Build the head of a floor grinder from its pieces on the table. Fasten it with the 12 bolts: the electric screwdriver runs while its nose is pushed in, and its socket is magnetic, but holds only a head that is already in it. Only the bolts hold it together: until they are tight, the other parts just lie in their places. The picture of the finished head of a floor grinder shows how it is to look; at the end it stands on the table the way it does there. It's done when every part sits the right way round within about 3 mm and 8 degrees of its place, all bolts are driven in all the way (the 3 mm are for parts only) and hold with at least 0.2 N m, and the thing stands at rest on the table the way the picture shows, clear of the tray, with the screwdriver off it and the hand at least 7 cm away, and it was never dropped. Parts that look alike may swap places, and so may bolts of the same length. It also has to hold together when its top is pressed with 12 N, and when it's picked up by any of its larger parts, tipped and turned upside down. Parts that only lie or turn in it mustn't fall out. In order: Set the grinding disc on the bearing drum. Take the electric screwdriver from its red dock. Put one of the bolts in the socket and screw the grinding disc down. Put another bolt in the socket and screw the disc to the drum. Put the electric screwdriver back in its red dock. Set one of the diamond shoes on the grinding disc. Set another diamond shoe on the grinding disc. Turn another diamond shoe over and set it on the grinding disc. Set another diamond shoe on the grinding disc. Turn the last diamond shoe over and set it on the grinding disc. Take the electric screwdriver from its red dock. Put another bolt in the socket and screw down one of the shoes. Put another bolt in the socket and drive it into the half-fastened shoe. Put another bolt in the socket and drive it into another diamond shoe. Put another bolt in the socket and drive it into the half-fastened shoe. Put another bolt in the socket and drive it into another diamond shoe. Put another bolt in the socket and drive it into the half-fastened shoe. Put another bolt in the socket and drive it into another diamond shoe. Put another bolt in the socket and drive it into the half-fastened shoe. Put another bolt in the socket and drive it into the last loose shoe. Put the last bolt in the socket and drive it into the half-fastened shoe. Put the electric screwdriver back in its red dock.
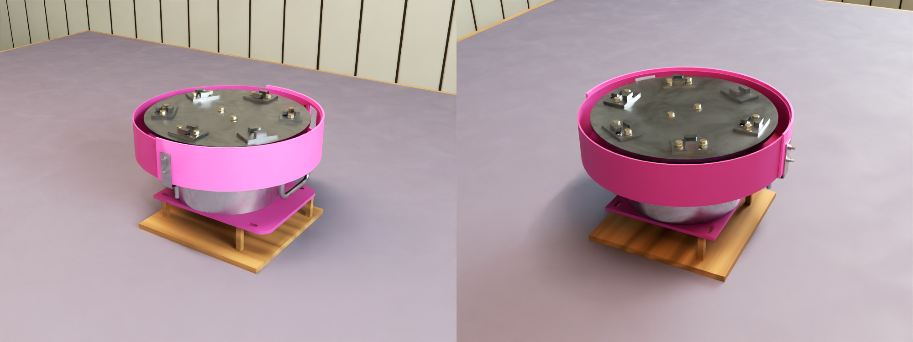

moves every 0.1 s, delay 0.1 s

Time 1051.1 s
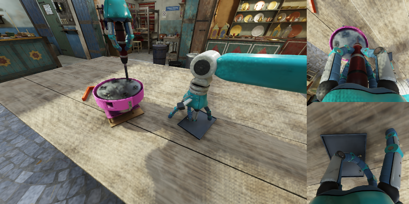C537 R540575325500600500508500600000t500497610i579500620m500505610r422500620e590511274 L474515357500600500542500591023t500518622i519500622m500482622r484500622e422471307 E507537

Rr502500501 Lt501476485i465501476m505533476r532501477
Ri498500501 Lt501476485i465501476m505533476r532501477
Lt501476485i465501476m505533476r532501477
Lt501476485i465501475m505533476r532501477
Lt501476485i465501475m505533476r532501477
Rt500506495i499500500m500491493r501500500 Lt501476485i465501476m505533476r532501477
R500495500500497500500t500505496m500492494 Lt501476485i465501476m505533476r532501477
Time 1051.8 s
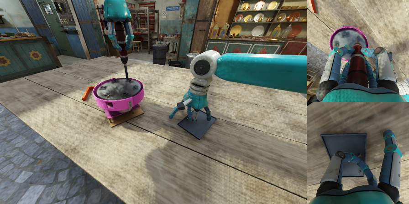C537 R540575325500600500508500600000t500497610i576500622m500505610r425500622e590511274 L474515357500600500542500591023t500518622i519500622m500482622r484500622e422471307 E507537

R501490500499494499500t500506495m500490493 Lt501476485i465501476m505533477r532501477
R501486502498484499500t500504496i503500499m500492494r496500499e501487508 Lt501476485i465501475m505533476r532501477
R500483505497472498500t500500499i510500495m500496498r490500495 Lt501476485i465501475m505533476r532501477
R500484508495461498500t500492501i518500490m500505501r485500491 L499504499t501476485i465501476m505533476r532501477
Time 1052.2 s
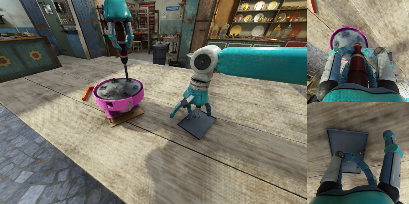C537 R540571326501600498489502599000t500497610i576500621m500505610r423500621e591508276 L474515357500600500542500591023t500518622i519500622m500482622r484500622e422470307 E507537

R499486509493453498500t500495501m500503501r485500490 Lt501476485i465501476m505533477r532501477
R500488509492449499500t500490501i511500492m500510501 Lt501476485i465501476m505533477r532501477
R500488508491447500500t500497501m500504501r493500495 Lt501476485i465501475m505533476r532501477
R500489508491450501500t500492500i503500497m500509501r495500496 Lt501476485i465501475m505533476r532501477
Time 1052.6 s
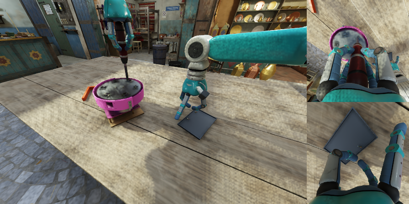C537 R540566329507599490427512567008t500489611i592500612m500510611r408500612e585501281 L474515357500600500542500591023t500518622i519500622m500482622r484500622e422470307 E507537

R500489508491453502500t500499500m500502501r496500497 Lt501476485i465501475m505533476r532501477
R500491506493464502500t500494500m500506500 Lt501476485i465501476m505533477r532501477
R500493504495477501500 Lt501476485i465501476m505533477r532501477
R499496502497487501500 Lt501476485i465501476m505533477r532501477
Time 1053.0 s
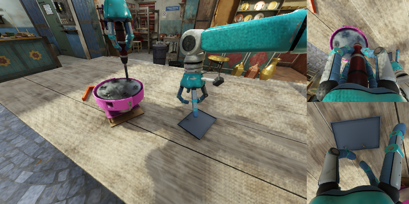C537 R540562332513598484402515511019t500484611i591500613m500516611r403500608e578495285 L474515357500600500542500591023t500518622i519500622m500482622r484500622e422470307 E507537

Lt501476485i465501475m505533476r532501477
Lt501476485i465501475m505533476r532501477
Lt501476485i465501476m505533477r532501477
Lt501476485i465501476m505533477r532501477
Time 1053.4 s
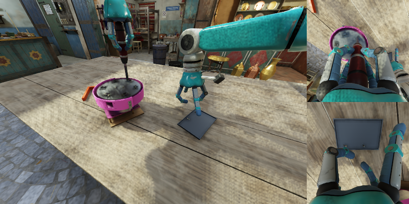C537 R540562333513598484401514503024t500481611i591500613m500518611r403500608e576495285 L474515357500600500542500591023t500518622i519500622m500482622r484500622e422470307 E507537

Lt501476485i465501476m505533477r532501477
Lt501476485i465501475m505533476r532501477
Lt501476485i465501475m505533476r532501477
Lt501476485i465501476m505533477r532501477
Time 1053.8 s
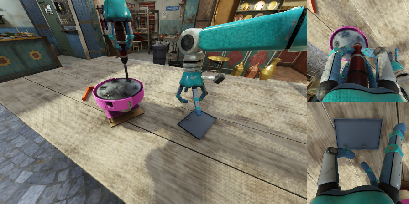C537 R540562333513598484401514503024t500481611i591500613m500518611r403500608e576495285 L474515357500600500542500591023t500518622i519500622m500482622r484500622e422470307 E507537

Lt501476485i465501476m505533477r532501477
Lt501476485i465501476m505533477r532502477
Lt501476485i465501475m505533476r532502477
Lt501476485i465501475m505533476r532502477
